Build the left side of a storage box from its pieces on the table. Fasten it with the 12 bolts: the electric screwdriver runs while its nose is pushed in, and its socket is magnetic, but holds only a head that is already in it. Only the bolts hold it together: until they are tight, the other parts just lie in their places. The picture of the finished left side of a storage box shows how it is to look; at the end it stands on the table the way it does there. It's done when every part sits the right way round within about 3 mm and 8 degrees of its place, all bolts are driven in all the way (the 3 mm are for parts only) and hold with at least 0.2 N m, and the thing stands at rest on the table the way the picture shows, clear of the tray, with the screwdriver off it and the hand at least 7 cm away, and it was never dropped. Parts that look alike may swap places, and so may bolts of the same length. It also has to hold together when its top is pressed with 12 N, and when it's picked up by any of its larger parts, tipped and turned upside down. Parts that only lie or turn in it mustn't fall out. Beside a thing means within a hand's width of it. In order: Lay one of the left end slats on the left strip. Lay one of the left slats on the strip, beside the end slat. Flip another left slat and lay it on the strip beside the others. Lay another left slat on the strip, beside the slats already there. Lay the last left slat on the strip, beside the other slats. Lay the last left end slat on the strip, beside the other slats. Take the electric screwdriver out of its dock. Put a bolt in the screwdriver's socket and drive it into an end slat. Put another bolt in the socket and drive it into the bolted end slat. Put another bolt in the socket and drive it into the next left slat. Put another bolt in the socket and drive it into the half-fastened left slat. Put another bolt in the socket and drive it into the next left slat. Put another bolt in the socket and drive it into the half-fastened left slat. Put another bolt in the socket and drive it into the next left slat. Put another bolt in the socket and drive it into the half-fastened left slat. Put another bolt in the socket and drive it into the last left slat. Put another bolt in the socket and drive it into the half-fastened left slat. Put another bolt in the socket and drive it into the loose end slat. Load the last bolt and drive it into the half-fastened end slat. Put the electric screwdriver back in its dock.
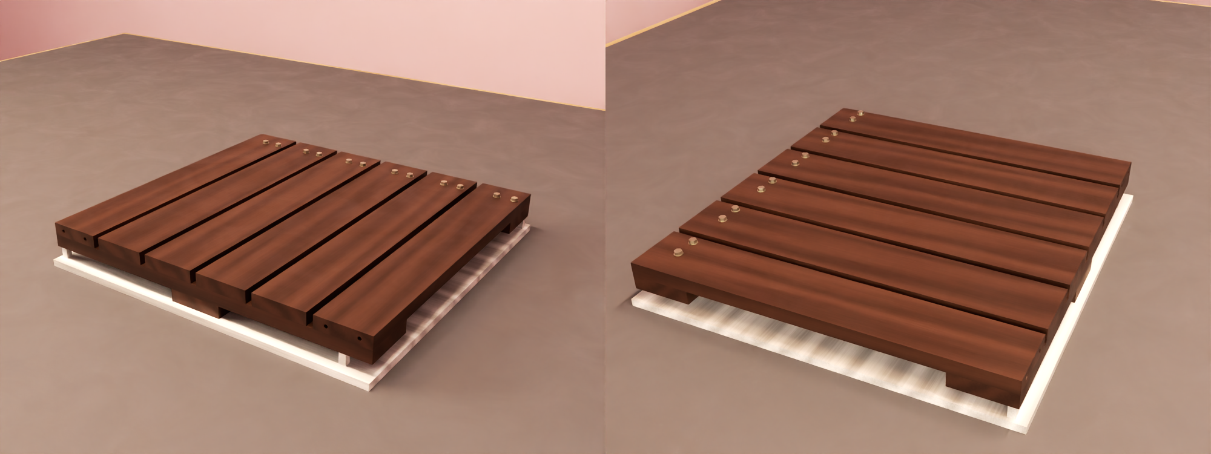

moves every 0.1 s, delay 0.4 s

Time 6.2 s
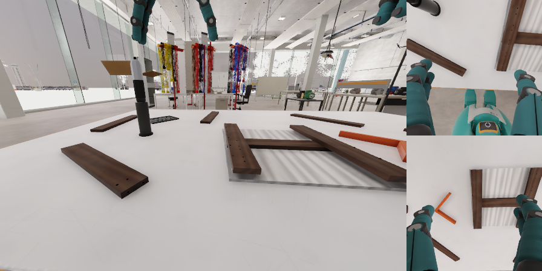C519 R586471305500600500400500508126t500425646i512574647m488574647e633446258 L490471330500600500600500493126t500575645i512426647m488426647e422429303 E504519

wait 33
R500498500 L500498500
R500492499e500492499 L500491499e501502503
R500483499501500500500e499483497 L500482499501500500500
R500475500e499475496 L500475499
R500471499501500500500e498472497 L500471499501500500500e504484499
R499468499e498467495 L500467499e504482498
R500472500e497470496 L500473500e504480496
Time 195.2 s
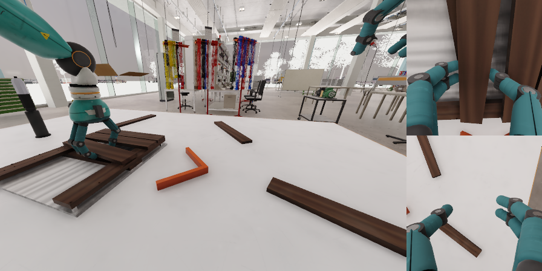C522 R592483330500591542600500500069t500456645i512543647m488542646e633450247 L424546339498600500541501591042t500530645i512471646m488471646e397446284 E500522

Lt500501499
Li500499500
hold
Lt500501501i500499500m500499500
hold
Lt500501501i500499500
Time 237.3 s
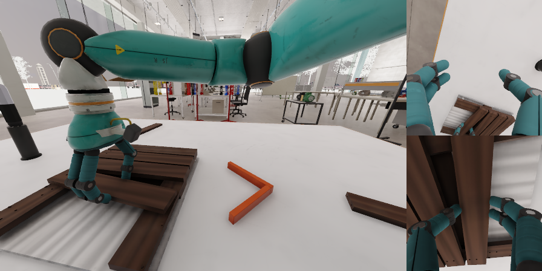C520 R455547306500600499474499403042t500471644i512530646m488530646e528490324 L356516287500600500476500597079t500549645i512452647m488452646e381441219 E470520

Ri500499500m500499500
Ri500499500m500499500
hold
hold
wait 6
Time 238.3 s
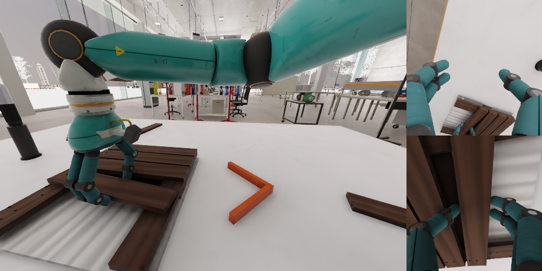C520 R456548306500600500474500403046t500469644i512533646m488532646e528490324 L356516287500600500476500597079t500549645i512452647m488452646e381441219 E470520

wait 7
R500499500502500499500
R500499499506500498500
R499498498510500498500
R499498497512500497500m500501500
R499497497512500496500
R499497499512499497500
R500498501509498498500t500498500i500501500
R502500503505498498500t500497501
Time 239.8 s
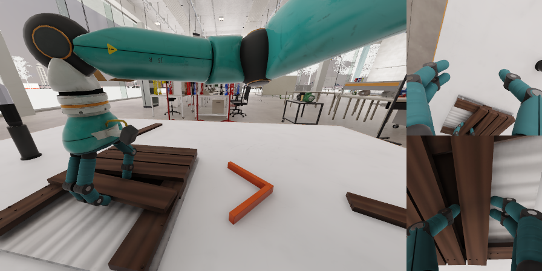C520 R455547306502600508474508404046t500469644i512533646m488532646e526489323 L356516287500600500476500597079t500549645i512452647m488452646e381441219 E470520

R502500505502497499500
R502500506501496500500
R502500506500496500500
R502500506500497500500
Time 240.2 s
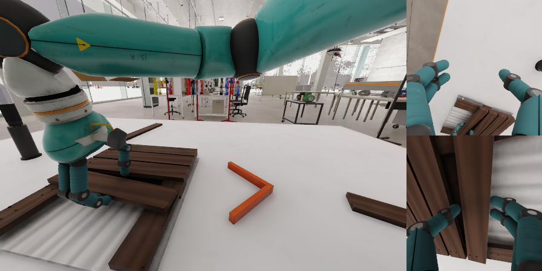C520 R455546306506597524476525406047t500469644i512533646m488533646e520486321 L356516287500600500476500597079t500549645i512452647m488452646e381441219 E470520

R502500506500497500500
R502500505500497500500
R501500504500498500500
R501500502500498500500
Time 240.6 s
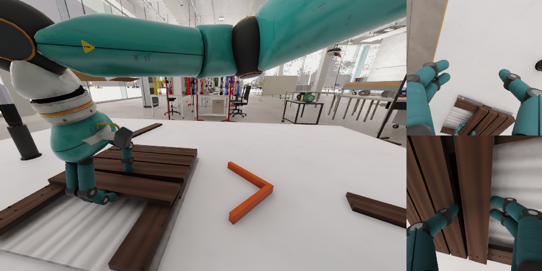C520 R456546308505596527481527406050t500466645i512534646m488533646e522485322 L356516287500600500477500597079t500549645i512452647m488452646e381441219 E470520

R501499501
R501496500
R501490499
R500487498
